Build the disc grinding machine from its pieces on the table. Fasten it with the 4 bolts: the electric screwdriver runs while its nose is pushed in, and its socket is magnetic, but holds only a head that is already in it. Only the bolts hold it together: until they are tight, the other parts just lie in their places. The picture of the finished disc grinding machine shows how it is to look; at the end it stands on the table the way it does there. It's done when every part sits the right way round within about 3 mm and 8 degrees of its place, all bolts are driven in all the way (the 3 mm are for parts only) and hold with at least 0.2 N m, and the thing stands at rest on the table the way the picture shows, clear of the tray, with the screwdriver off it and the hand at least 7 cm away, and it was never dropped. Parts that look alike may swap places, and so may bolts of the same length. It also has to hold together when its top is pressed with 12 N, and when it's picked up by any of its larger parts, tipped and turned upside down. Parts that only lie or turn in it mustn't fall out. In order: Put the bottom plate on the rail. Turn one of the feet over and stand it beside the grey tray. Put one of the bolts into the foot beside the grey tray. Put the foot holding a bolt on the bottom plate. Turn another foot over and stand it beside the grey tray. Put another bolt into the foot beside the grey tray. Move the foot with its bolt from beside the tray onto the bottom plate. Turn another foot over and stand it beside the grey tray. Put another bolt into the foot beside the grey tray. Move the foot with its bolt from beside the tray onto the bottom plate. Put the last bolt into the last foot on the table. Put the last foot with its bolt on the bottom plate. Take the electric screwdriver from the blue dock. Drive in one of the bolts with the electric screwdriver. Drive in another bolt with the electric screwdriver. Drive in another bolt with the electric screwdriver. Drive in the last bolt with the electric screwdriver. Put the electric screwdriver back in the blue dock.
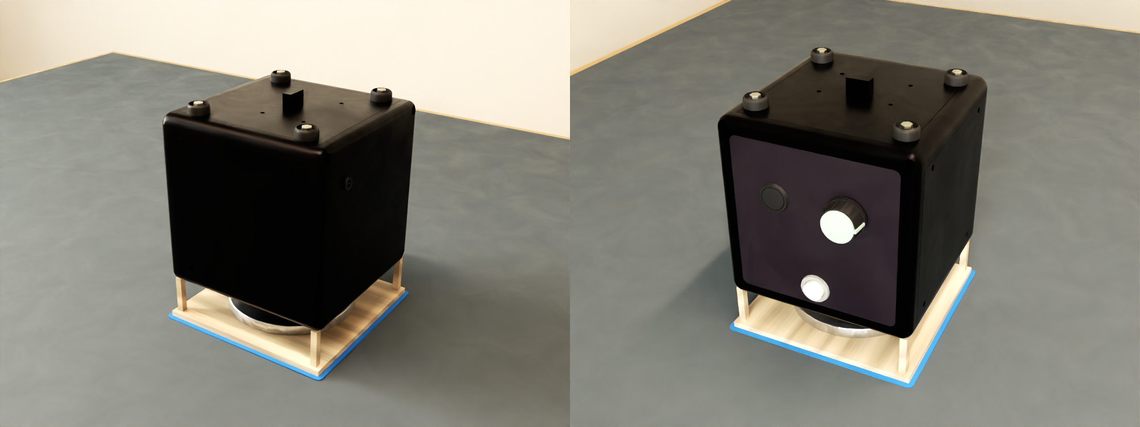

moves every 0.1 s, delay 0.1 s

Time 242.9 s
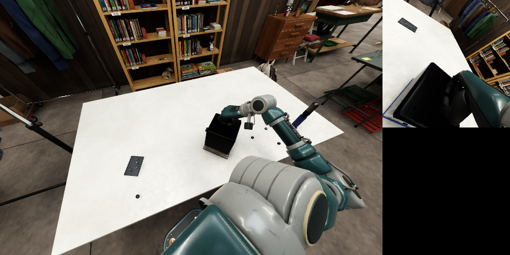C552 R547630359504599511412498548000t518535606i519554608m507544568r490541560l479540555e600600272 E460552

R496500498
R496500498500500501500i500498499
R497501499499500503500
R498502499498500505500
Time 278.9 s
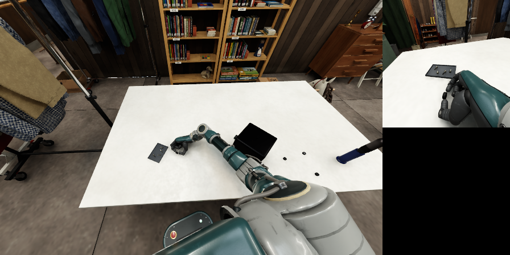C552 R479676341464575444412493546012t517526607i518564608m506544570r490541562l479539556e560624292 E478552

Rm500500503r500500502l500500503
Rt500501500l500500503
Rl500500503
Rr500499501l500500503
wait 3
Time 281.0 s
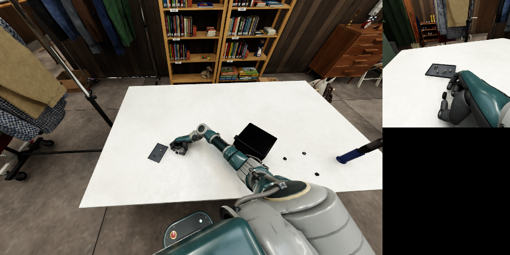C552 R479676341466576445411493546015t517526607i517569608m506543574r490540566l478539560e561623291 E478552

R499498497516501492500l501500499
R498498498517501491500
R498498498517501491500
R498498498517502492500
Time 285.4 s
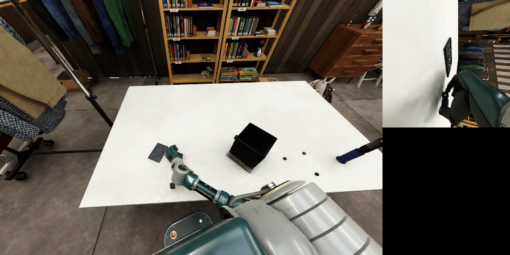C552 R480674343531565569411493546005t518532606i518560608m506544570r490541562l479539557e557635257 E478552

R499497499483499509500
R500499500483498508500
R501499500483498508500
R501499501483499509500
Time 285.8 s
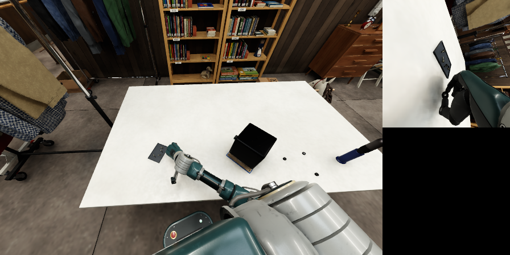C552 R480674343520584551411493546005t518532606i518560608m506544570r490541562l479539557e562633265 E478552

R500500501482499509500
R500500501482499508500
R500500501483499508500
R500500500483499509500
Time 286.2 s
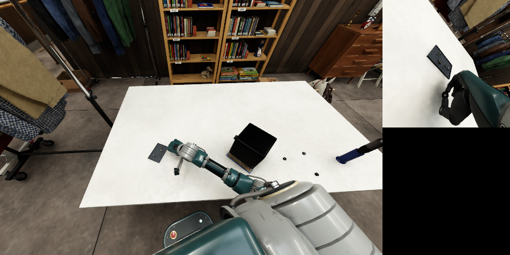C552 R479674343508595529411494546005t518532606i518560608m506544570r490541562l479539557e566629274 E478552

R501500500483499509500
R501499501483499509500
R500500501483499509500
R500501500482499509500
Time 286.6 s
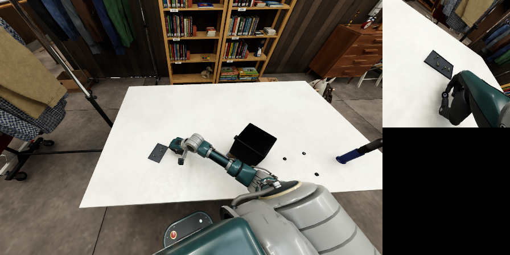C552 R479675342496600504411494546005t518532606i518560608m506544570r490541562l479539557e569625282 E478552

R500501500482499509500
R501500500483498508500
R500500500483498508500
R500502500483499508500
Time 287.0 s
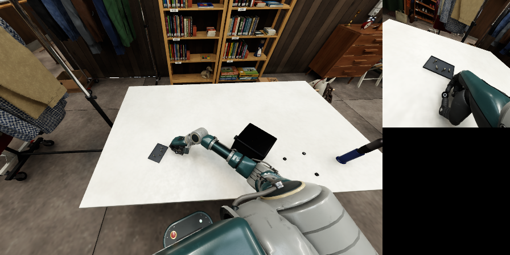C552 R479675342485597482411495546005t518532606i518560608m506544570r490541562l479539557e569623287 E478552

R500503500483500508500
R500504500486500508500
R500504499489499506500
R500504499493499504500
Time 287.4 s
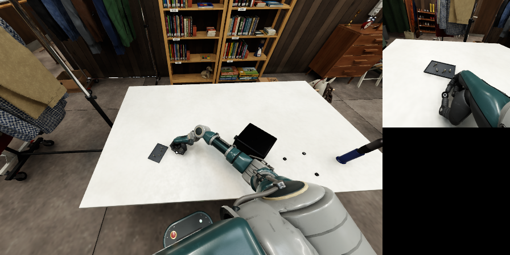C552 R479676341473586457411495546005t518532606i518559608m506544570r490541562l479539557e565623290 E478552

R499504499
R499504499
R500502499
Ri500499499
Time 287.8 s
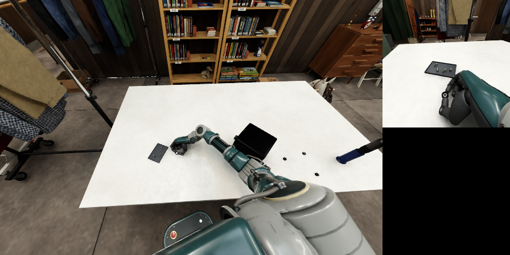C552 R479678341470582451411495546005t518532606i518559608m506544570r490541562l479539557e562623291 E478552

Ri500499500
Rt500499500i500501500
Rt500498500i500502500
Rt500497500i500503499
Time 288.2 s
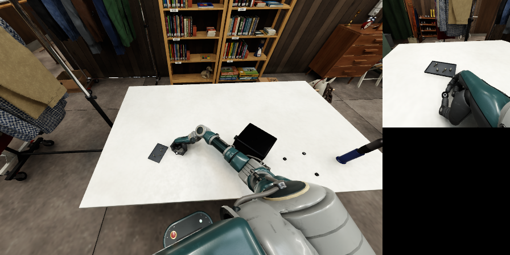C552 R479678341470582451411495546005t518532606i518560608m506544570r490541562l479539557e562623291 E478552

Rt500496501i500503500
Rt499493502i499506500m500500502r500500501l500500501
Rt499493502m500500503r500500502l500500502
Rt498494501m500500503
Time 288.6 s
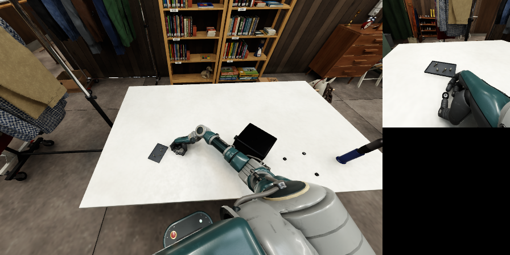C552 R479678341470582451411495546009t518529606i518563608m506544570r490541562l479539557e562623291 E478552

Rt499495500m500500502r500500502l500500502
Rt498496500
Rm500500501
R501497498t498499500r500499501
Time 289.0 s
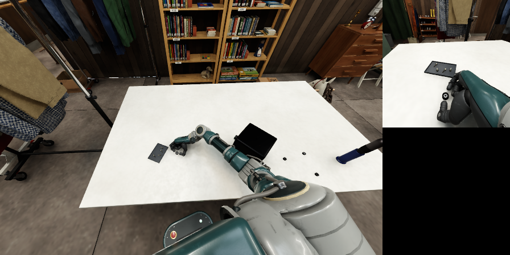C552 R479678341470582451411495546018t518523606i517568608m506543574r490541565l478539559e562623291 E478552

R502490497
R503487497t500502501
R503488497t501504500l501500500
R502493497t501504500
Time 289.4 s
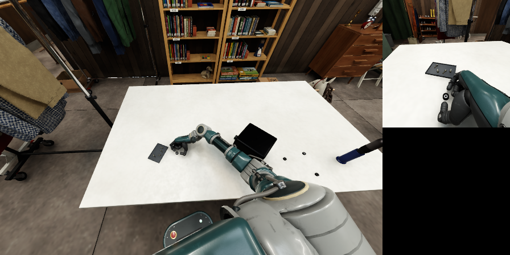C552 R480675340470582451411495546018t516522606i517568608m506543574r490540566l478539559e564623290 E478552

R501497498
hold
R500499499
hold
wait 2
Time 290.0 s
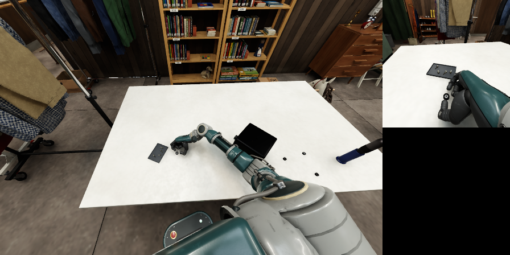C552 R481673340470582451411495546014t517526606i517568608m506543574r490540566l479539559e566622290 E478552

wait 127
R499499499500499500500t501502500i501496500
R495495500502494499500t501507500i501495500
R491491501505488498500t501503500i501495500
R488489502508484497500t500503500i500495500
R488489502508483497500t500501500
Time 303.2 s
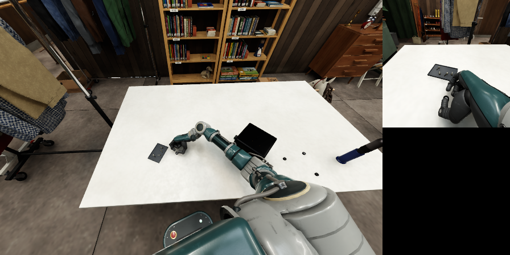C552 R479672340475584452408495538008t518530606i518563608m506543574r490540566l479539559e563621293 E478552

R487490501508482498500t500502500
R486491501508482499500t500503500
R485493501509482500500t500500499i500498499
R485494501509482500500t500500499m500500498r500501498l500500499
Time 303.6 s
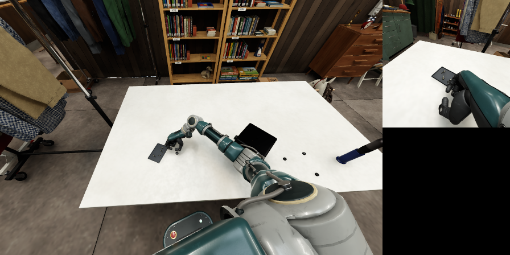C552 R474668342490590457401495512004t518532606i518560608m506543574r490540566l479539559e557618301 E478552

R484496501508482500500m500500497l500500498
R484497502508482501500r500500497l500500498
R484499502508482502500m500500498r500500498l500500498
R484499502509482502500
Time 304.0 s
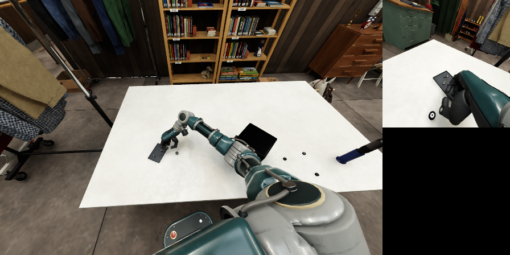C552 R468667343499595467401494485003t518532605i518558607m507543571r490541564l479539558e548615307 E478552

R483500502509483503500m500500499
R484501501508483503500
R484503501507482504500
R485505501507482504500
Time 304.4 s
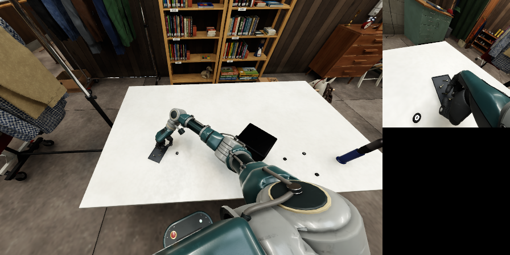C552 R462667345502598479409494459003t518532605i518558607m507543570r490540563l479539557e538612311 E478552

R488506501507483504500r500500499
R492507500506485504500
R495507499504489504500
R498505499503493503500
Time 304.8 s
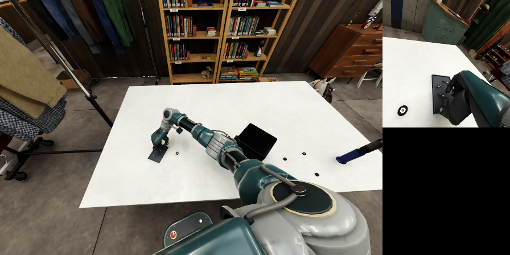C552 R457670346500599489422493437003t518532605i518558607m507543570r490540562l479539556e530609313 E478552

hold
R500501499501499500500
hold
hold
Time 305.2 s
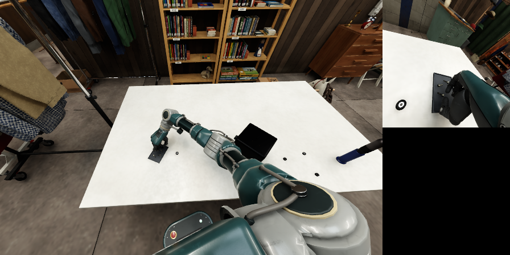C552 R456671346498600492427493432003t518532605i518558607m507543570r490540562l479539556e528609313 E478552

R500499498
hold
hold
hold
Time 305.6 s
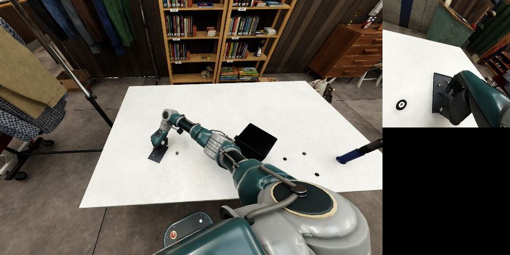C552 R456671346498600492427493432003t518532605i518558607m507543570r490540562l479539556e528609313 E478552

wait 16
R499500498t500501500m500500499
R498504496501500501500i500499499r500501499l500501499
R497509493503499503500m500500499
R498510493t500501501i500501501m500500502r500500502l500500502
R499509494502500502500r500500502l500500502
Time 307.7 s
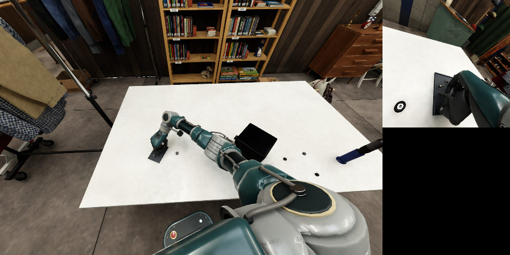C552 R455674345496600494428493431002t518533605i519558607m507543569r490541561l478540556e529611312 E478552

R499507497
R499506498m500500502r500500502l500500502
R499504499m500500502
R500504499m500500502r500500502
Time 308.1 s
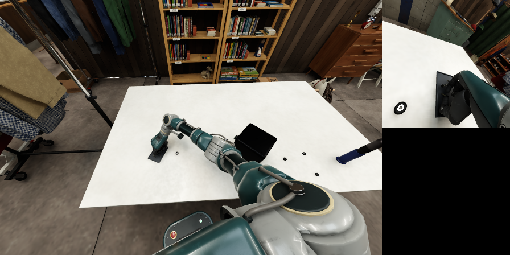C552 R455677344494600495428493431002t518534607i518559608m507543572r490541564l478540558e529612310 E478552

Rm500500502r500499501l501499501
hold
Rt500503501i500496500
Rt500504501i501495500
Rt500504500i501495500
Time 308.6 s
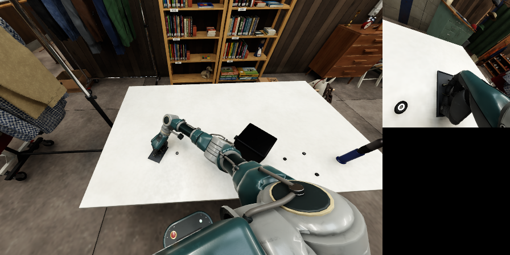C552 R455678344495600495428493431001t518535606i518559608m507543574r490540566l479539560e529612310 E478552

Ri501495500
hold
Rt500497500i500499500
R500499499t500499499i500499499m500500498r500501499l500500498
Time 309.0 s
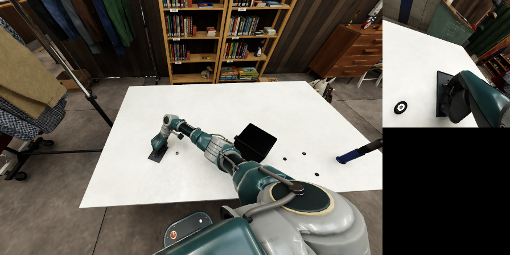C552 R455678344495600495428493431000t518538606i519553608m507543574r490540566l479539560e529612311 E478552

R500495499t500500499m500500497r500500498
R500490499t500502499i500497498m500500497r500500497l500500497
R499488498i500498499m500500497r500500497
R499489498m500500497l500501498
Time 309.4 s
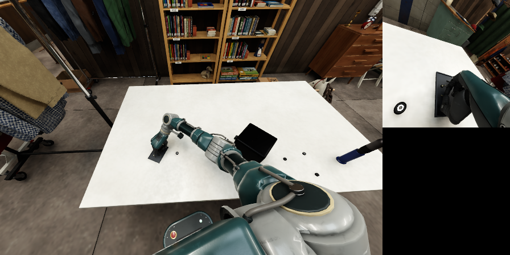C552 R455675344495600495428493431000t518538605i519551607m507543571r490540563l479539557e530612311 E478552

R499492499i500499500r500501498
R500495499t500501500l500501499
R500498499
Rt500502500
